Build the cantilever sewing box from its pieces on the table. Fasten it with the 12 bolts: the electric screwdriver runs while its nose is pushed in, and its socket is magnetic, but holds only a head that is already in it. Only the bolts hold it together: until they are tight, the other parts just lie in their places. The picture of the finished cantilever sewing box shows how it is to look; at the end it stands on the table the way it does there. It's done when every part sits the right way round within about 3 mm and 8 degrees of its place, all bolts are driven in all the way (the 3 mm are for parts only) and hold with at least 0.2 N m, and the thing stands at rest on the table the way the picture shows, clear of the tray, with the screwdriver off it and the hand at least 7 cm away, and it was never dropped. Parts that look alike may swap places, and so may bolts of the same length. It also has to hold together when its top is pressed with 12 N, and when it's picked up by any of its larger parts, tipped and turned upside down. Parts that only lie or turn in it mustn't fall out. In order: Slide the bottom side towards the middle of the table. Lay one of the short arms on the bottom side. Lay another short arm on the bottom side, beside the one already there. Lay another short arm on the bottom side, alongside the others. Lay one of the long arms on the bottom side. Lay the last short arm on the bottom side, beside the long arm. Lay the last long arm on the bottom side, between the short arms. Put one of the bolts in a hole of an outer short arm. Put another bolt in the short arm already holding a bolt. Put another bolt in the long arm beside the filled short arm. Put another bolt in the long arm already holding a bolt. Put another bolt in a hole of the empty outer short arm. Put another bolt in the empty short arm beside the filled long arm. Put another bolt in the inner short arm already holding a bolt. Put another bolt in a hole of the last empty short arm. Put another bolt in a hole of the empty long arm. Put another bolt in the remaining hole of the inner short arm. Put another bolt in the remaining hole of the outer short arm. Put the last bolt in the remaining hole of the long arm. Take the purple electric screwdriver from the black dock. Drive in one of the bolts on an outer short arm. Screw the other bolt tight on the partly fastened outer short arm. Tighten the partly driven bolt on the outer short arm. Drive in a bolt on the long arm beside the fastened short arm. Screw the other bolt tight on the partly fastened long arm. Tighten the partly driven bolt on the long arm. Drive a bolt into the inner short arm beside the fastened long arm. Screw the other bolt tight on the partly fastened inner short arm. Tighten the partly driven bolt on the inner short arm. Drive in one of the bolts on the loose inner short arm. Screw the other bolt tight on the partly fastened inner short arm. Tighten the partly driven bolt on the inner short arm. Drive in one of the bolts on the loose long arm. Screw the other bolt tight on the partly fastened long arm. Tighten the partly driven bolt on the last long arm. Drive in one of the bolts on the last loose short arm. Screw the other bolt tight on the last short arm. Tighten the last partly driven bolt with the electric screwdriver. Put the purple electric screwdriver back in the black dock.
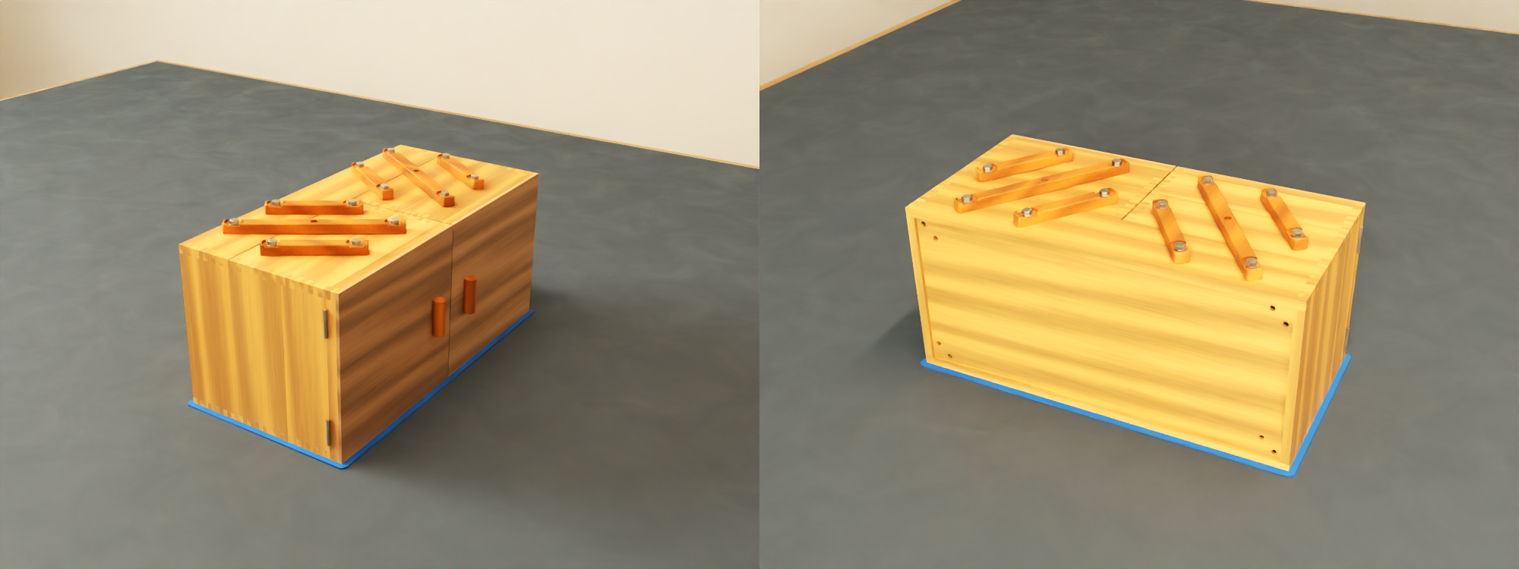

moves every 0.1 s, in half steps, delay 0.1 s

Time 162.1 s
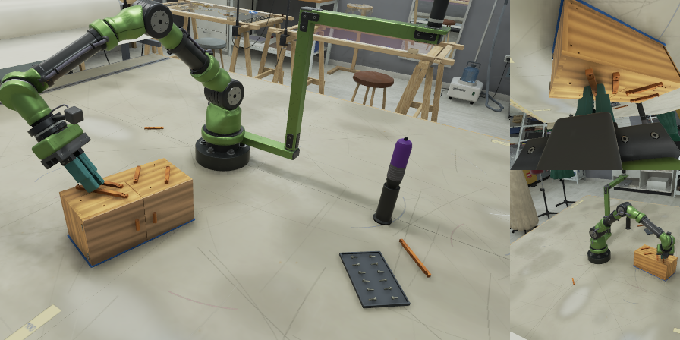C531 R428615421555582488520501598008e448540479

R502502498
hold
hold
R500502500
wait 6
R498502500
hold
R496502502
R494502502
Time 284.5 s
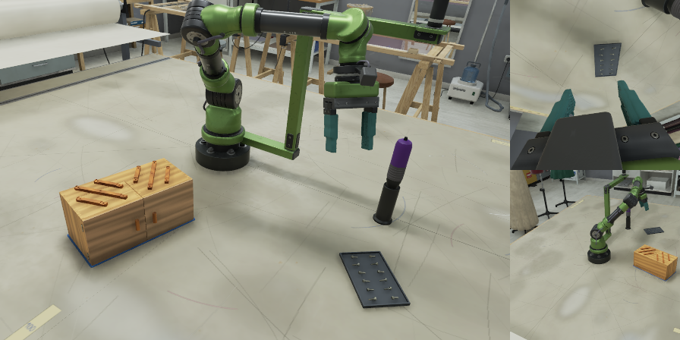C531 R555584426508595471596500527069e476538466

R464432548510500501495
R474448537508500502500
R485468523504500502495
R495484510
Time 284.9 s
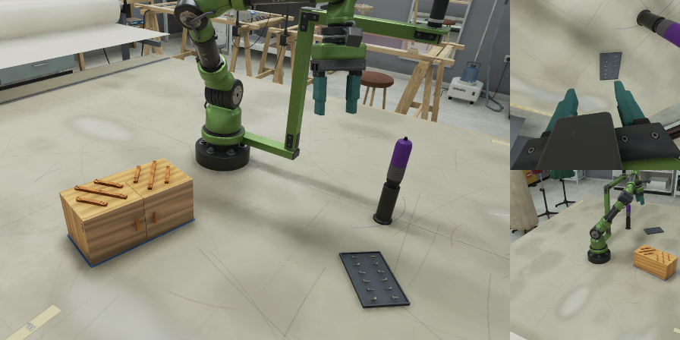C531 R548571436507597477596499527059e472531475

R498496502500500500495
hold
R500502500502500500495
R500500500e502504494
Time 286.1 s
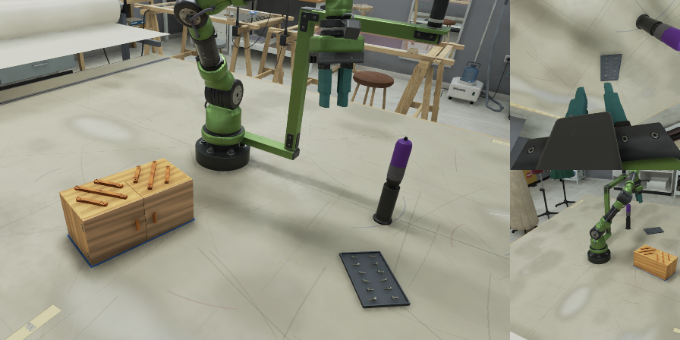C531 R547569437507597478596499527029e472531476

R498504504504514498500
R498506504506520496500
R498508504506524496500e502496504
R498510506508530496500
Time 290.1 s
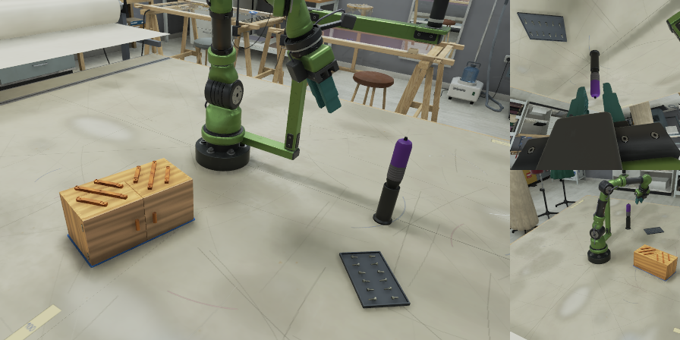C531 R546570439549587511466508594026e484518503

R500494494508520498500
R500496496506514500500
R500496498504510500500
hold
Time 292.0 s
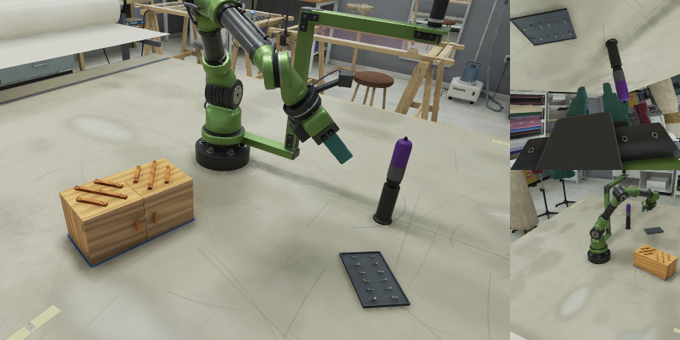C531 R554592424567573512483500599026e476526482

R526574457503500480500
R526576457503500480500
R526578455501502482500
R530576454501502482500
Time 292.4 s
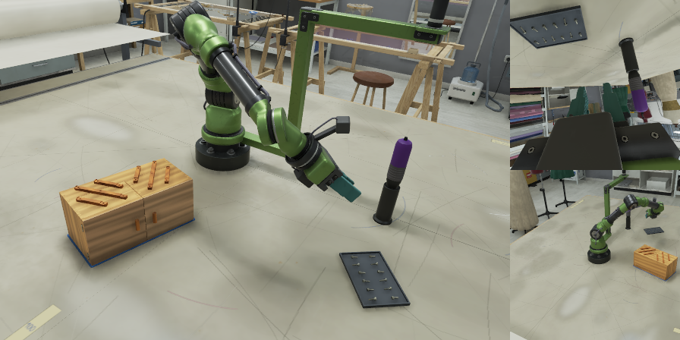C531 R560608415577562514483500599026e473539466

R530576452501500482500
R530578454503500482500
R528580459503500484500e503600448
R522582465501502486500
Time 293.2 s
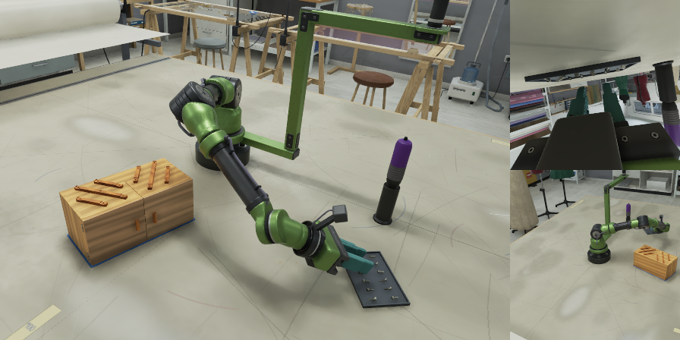C531 R569639401588546515483500599026e475575445

R500506500
hold
hold
hold
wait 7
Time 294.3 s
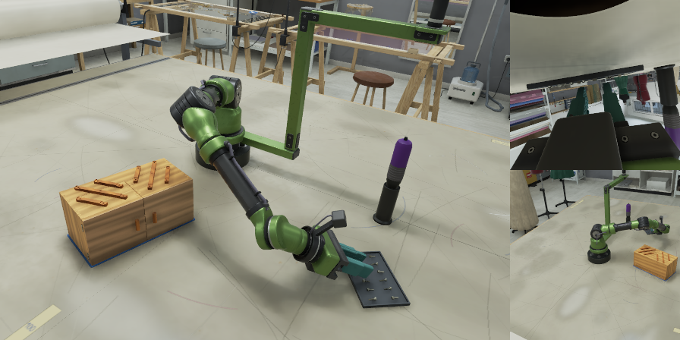C531 R570641400588545515483500599026e475578444

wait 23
R500500500500500500485
R500500502500498500500
R500500502500494500500
R500502502
R498504500
hold
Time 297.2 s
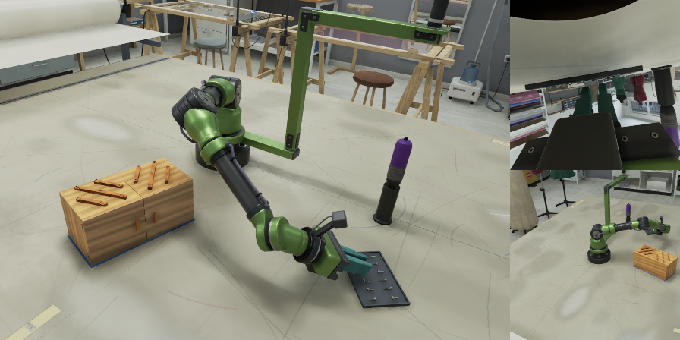C531 R570641401588545517481500598011e476578444

R498502500
R500502502
R500504502
R500506502
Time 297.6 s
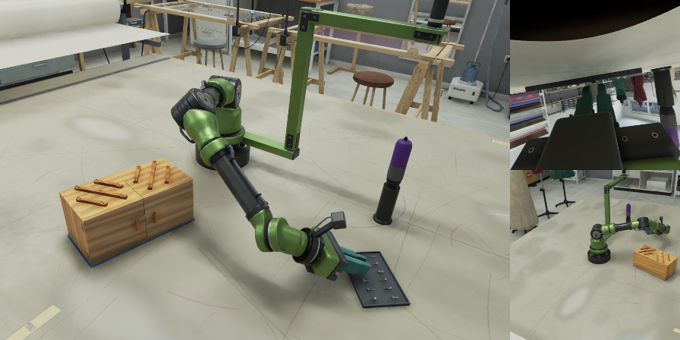C531 R569641401588545517481500598011e476579444

R502506500
R502506500
R500504500
R498504500
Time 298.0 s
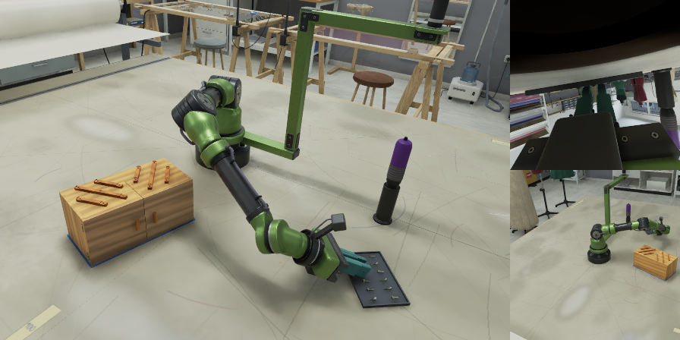C531 R570643401588545517481500598011e476579444

R498504500
R500504500
R500504500
hold
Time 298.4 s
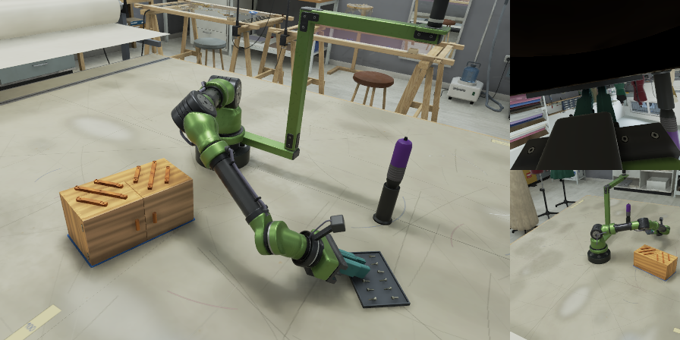C531 R569643401588545517481500598011e476580444

R500502500
R500502500500500500489
hold
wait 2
R500502500500500502500
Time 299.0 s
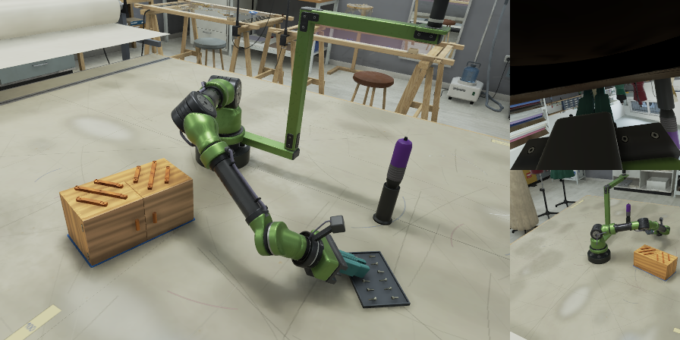C531 R569644401588545517481500598006e476580444

hold
hold
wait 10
R496494500
R490478499498502502500
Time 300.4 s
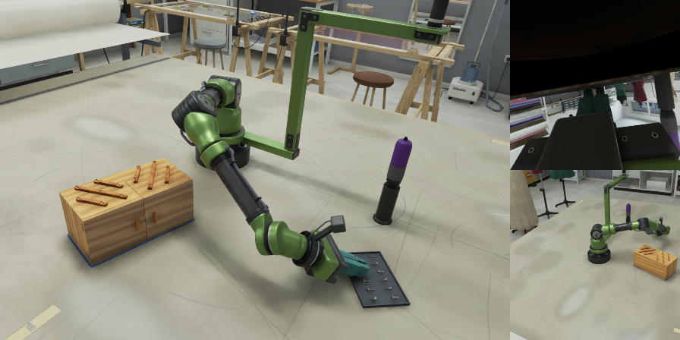C531 R569644401588545517481500598006e476580444

R472462499498504508500
R446452505497506516500
R426456506497510522500
R418466504497512526500
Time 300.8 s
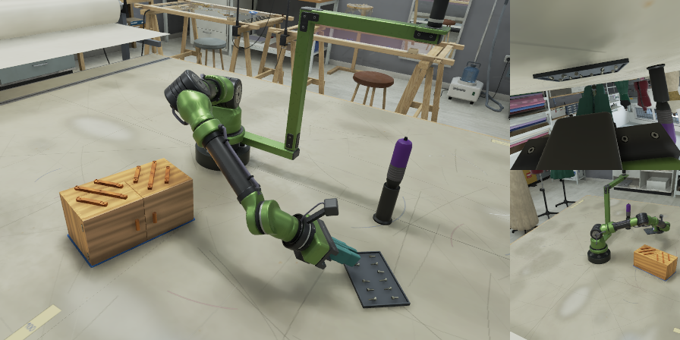C531 R561635402584553513485501599006e472570447

R414474504497512526500
R410476505497512526500
R410474505499512526500
R412472506499512526500e492438548
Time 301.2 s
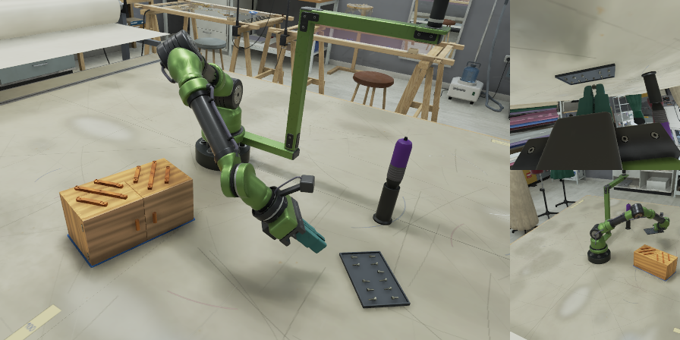C531 R542630403573568504494501600006e467552457

R414472508499512526500
R416474508501512528500
R416476506501512528500
R416476508501512526500
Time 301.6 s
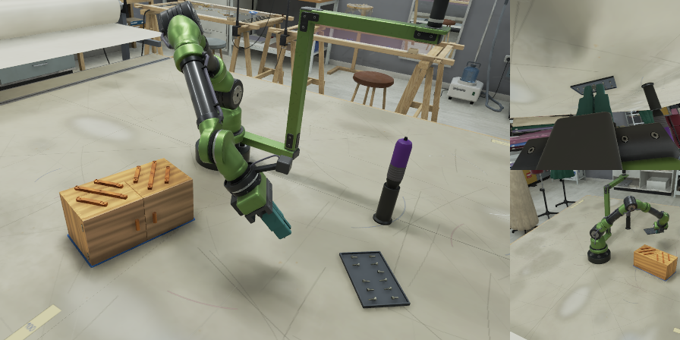C531 R524624404559581497504500600006e467539467

R414478506503512526500
R416478506503512526500
R416476504503512528500
R412476504505512528500
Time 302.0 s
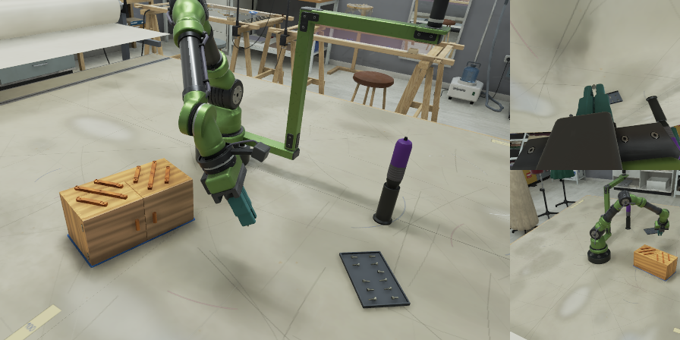C531 R506619406542590494513501599006e469532476

R410474505505512526500
R410474505505512526500
R412474504505512526500
R414476508507512526500
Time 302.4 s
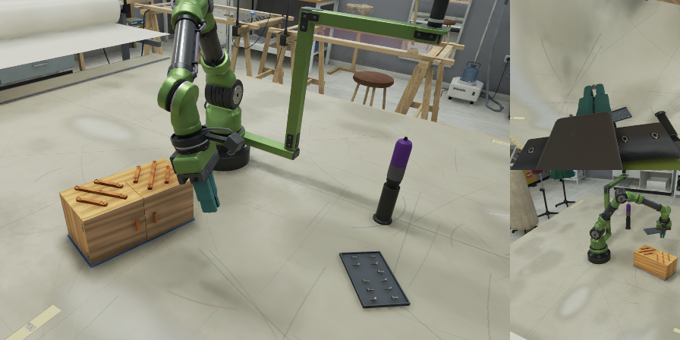C531 R487613407523597495522500598006e472528481

R414476508507512526500
R414478506507512526500
R416478504507512526500e494502498
R418476502509512526500
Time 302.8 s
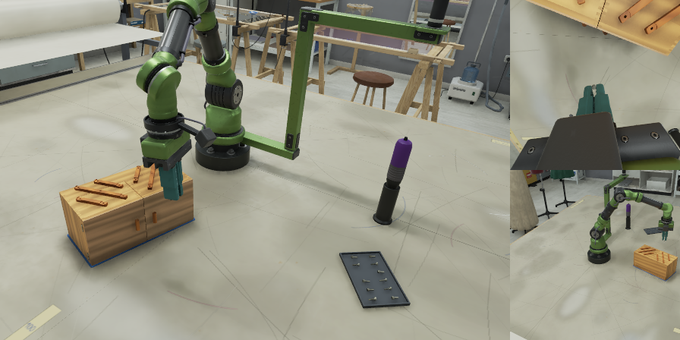C531 R468608408505600498531500595006e473527483

R416476500509512526500
R414478498509512526500
R412484500509512526500
R412496504511512523500
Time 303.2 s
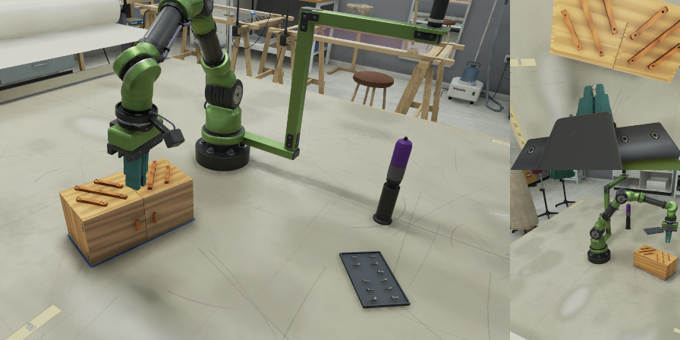C531 R450603408486599506539500592006e471528480

R428510506509510520500
R456526504505506514500
R480526501
R492514500500502502500
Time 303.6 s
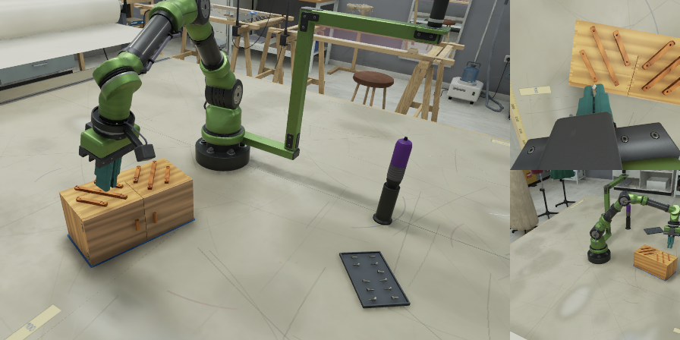C531 R437606409475596512545500589006e470532476

hold
hold
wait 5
R500502500
R500506500
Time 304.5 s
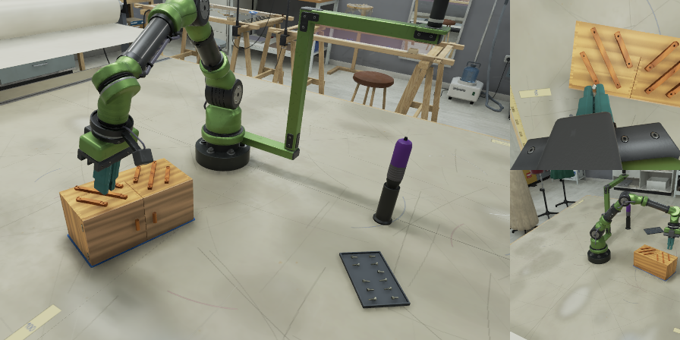C531 R437607409475596512545501589006e469532475

R502512500
R502514502
R500512502
R500510502
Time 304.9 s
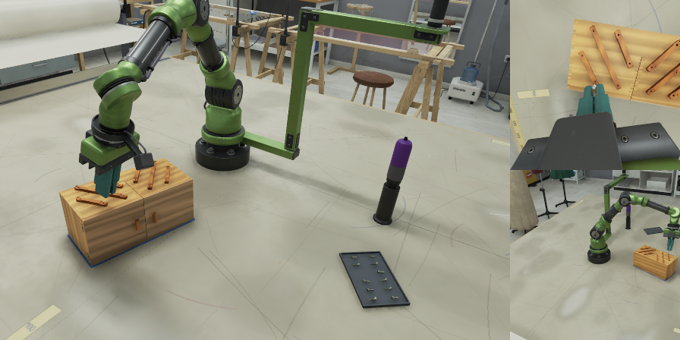C531 R437610410475596512545501589006e469532475

R500512502
R500512502
R498512500
R498510500
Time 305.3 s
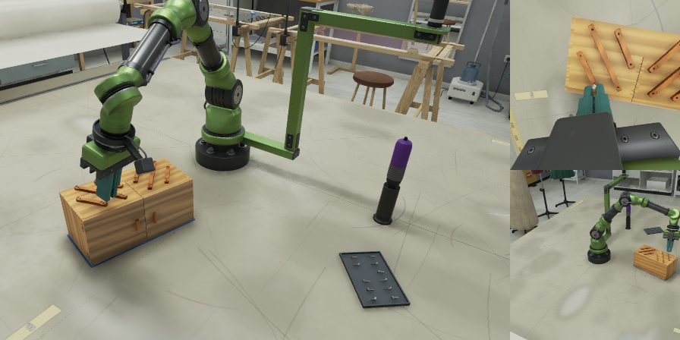C531 R437612410475596512545501589006e469533474

R500510500
R500508500
R500506500
R500504500
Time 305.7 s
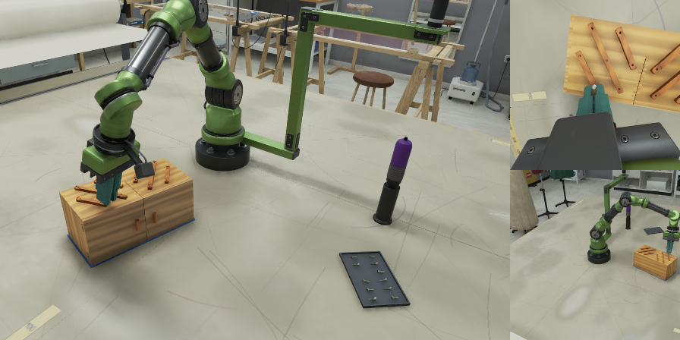C531 R437614410475596512545501589006e469533474

R500504500
R500504500
R502504500
hold
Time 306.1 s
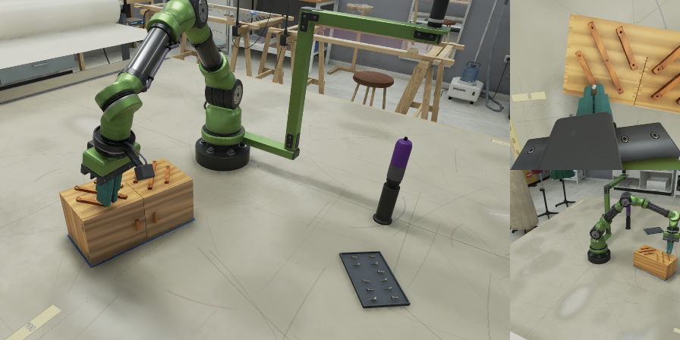C531 R437615410475596512545501589006e469533474

R500502498
R500502498
hold
R500502500
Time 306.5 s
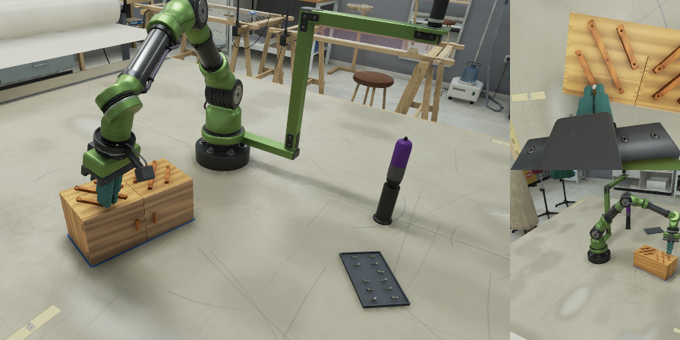C531 R437615410475596512545501589006e469534473

R498502498
R498502500
R496500502
hold
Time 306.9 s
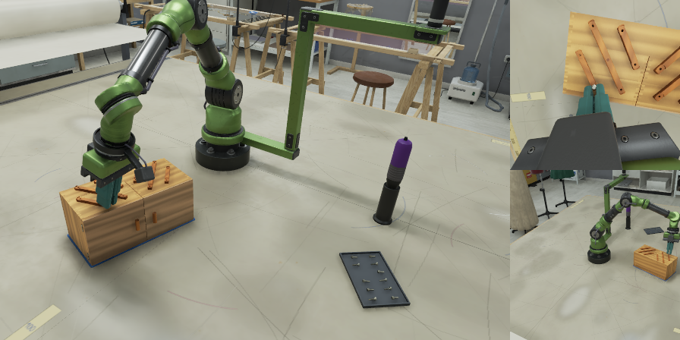C531 R437616410475596512545501589006e469534473

R498500502
R502500502
R502500502
R504500502
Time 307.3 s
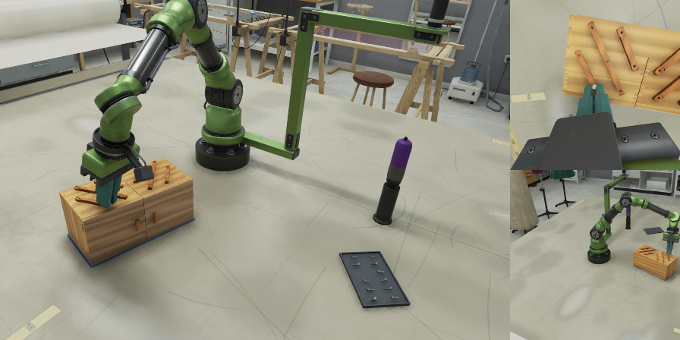C531 R436616410475596512546501589006e468534474

R504500500
R504500496
R500502496
hold
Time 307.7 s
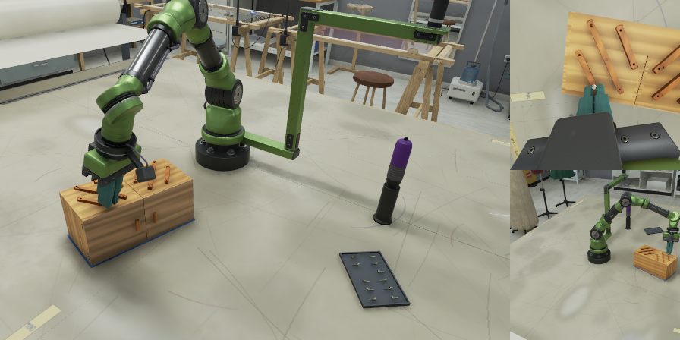C531 R437616410475596512545501589006e469533473

hold
R500500502
R500502502
hold
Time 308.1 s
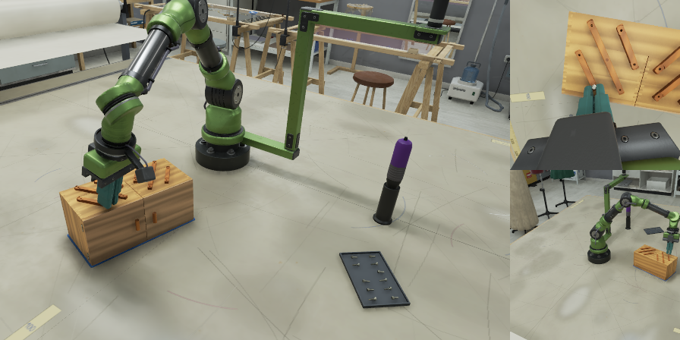C531 R437616410475596512545501589006e469534473

R500502500
R500504500
hold
hold
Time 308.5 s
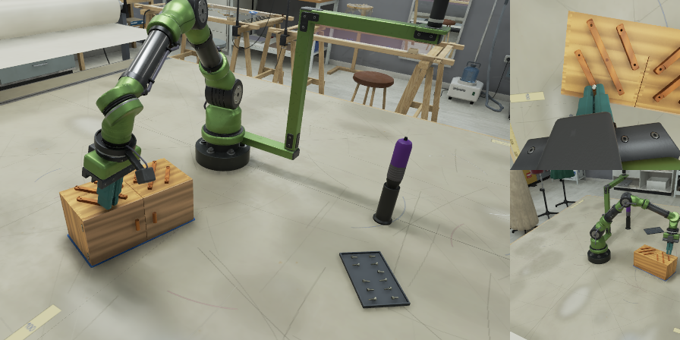C531 R437617410475596512545501589006e469534473

hold
R500500498
hold
hold
hold
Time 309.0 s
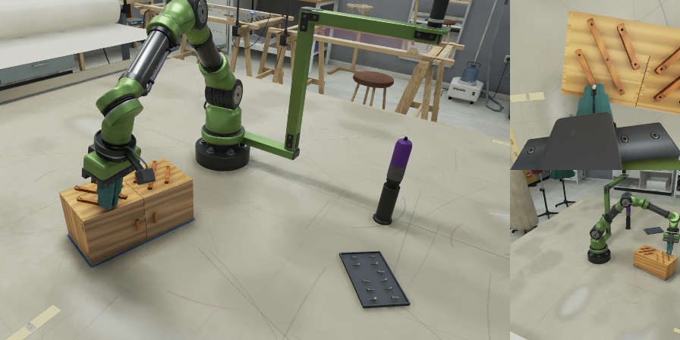C531 R437617410475596512545501589006e469534473

hold
hold
R500500500502500500514
R500500500502500500506
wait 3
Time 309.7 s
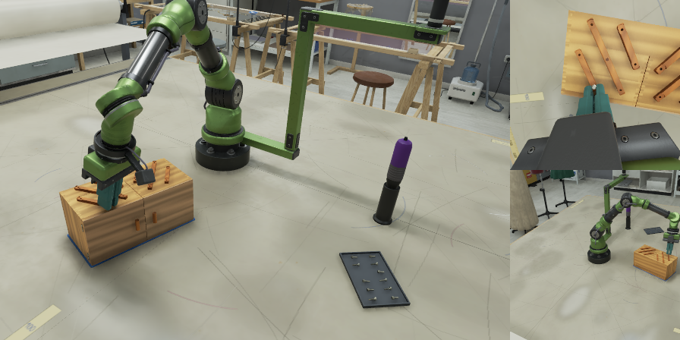C531 R437617410475596513545500589006e469534473

hold
hold
hold
hold
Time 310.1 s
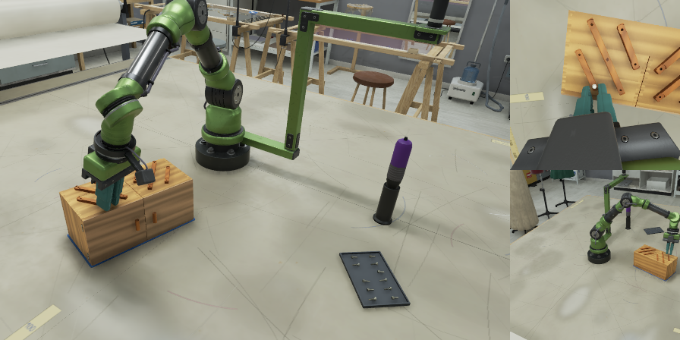C531 R437617410475596513545500589012e469534473

hold
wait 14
R502500500
R506486498
R514470495498498498500
